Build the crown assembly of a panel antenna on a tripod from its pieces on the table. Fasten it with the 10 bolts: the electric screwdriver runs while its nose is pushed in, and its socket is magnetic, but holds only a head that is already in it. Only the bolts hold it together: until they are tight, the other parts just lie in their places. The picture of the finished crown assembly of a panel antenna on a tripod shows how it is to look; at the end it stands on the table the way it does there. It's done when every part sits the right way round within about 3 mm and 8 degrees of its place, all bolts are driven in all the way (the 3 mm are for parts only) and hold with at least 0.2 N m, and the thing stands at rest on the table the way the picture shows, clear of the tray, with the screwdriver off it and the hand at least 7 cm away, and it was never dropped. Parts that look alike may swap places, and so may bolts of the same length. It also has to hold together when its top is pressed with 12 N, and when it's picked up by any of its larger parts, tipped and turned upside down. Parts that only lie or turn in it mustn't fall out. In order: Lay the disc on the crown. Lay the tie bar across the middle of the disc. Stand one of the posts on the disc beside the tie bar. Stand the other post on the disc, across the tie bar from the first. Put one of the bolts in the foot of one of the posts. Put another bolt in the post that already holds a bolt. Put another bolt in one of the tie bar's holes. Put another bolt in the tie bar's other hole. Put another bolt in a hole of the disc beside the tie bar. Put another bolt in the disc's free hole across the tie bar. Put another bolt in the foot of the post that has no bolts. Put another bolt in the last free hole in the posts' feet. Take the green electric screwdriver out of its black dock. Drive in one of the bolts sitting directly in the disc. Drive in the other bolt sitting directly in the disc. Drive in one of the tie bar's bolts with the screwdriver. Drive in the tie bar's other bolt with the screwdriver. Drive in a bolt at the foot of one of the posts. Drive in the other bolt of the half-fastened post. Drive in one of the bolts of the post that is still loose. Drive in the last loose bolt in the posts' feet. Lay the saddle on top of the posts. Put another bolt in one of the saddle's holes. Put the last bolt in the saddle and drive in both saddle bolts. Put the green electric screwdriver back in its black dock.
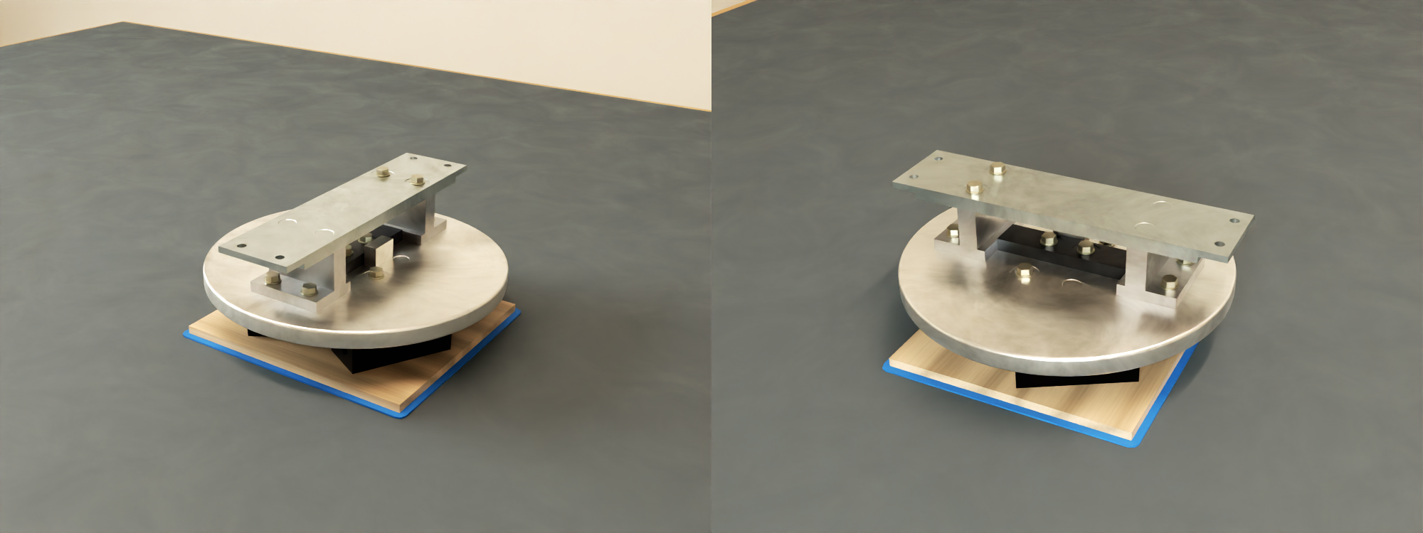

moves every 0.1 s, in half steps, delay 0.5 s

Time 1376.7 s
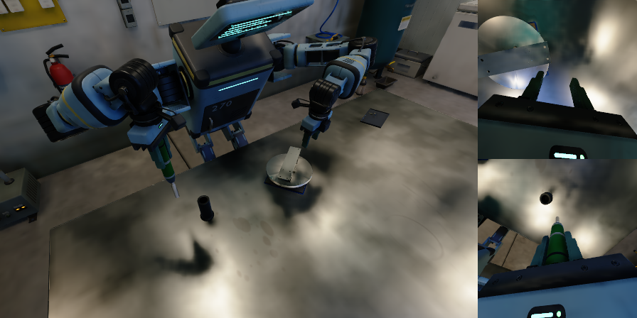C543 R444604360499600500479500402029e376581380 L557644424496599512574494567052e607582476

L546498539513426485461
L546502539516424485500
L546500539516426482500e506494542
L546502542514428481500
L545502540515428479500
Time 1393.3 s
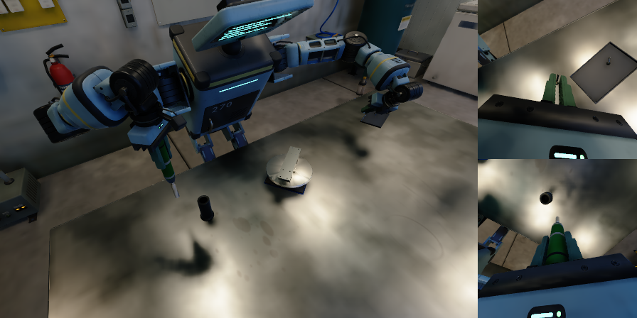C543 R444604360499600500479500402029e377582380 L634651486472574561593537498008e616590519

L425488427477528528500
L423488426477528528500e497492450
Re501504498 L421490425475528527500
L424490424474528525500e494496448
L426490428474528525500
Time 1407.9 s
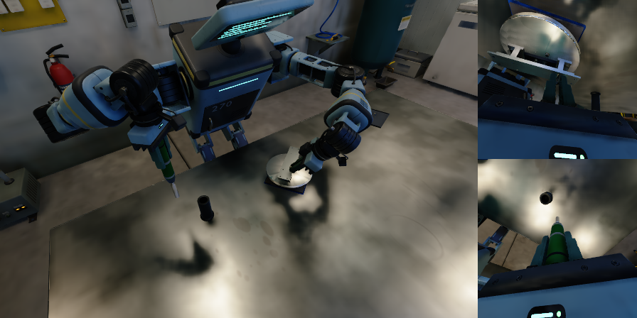C543 R444604360499600500479500402029e377582380 L537649394449581529460507409008e590598451

L501500498
L503500500
L502502501
L500502503
hold
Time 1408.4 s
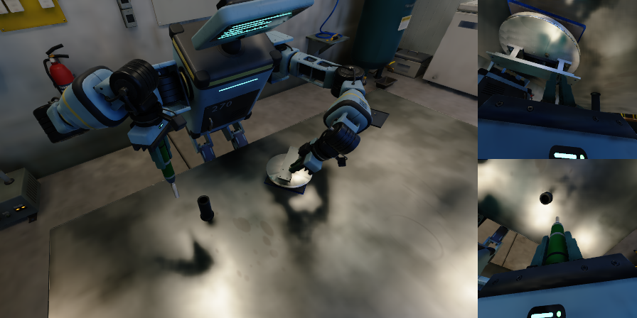C543 R444604360499600500479500402029e377582380 L536650394449581529460507409008e590598451

L499500502
hold
hold
hold
hold
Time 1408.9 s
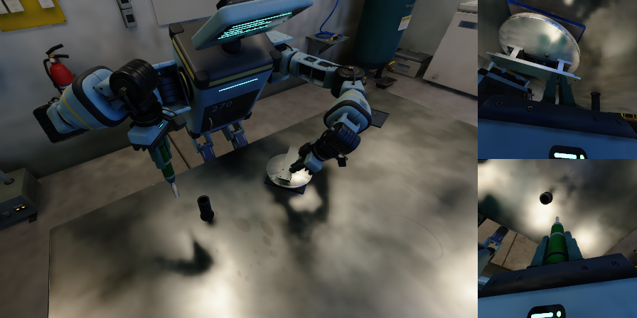C543 R444604360499600500479500402029e377582380 L537650394449581529460507409008e590598451

hold
L500502500
L500504500500500500514
L502504501500500500505
hold
L500500500
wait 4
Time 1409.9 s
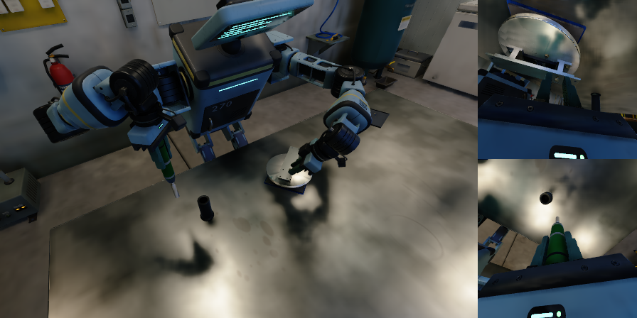C543 R444604360499600500479500402029e377582380 L536651394449581529460507409022e590598451

hold
hold
hold
hold
hold
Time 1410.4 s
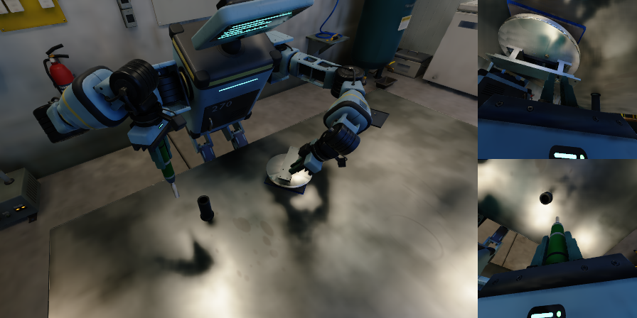C543 R444604360499600500479500402029e377582380 L536651394449581529460507409013e590598451

hold
hold
hold
hold
hold
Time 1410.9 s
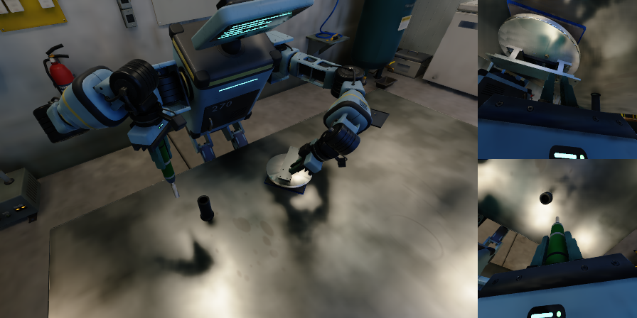C543 R444604360499600500479500402029e377582380 L536651394449581529460507409013e590598451

hold
hold
hold
hold
hold
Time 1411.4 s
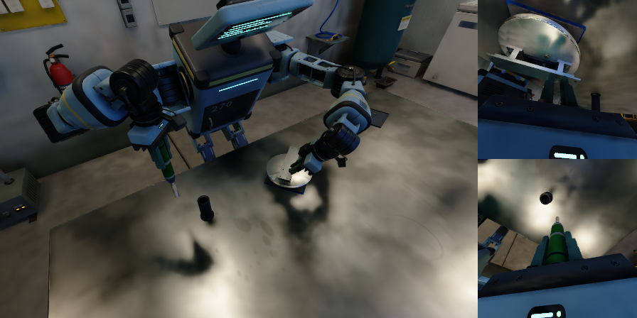C543 R444604360499600500479500402029e377582380 L536651394449581529460507409013e590598451

hold
hold
hold
hold
hold
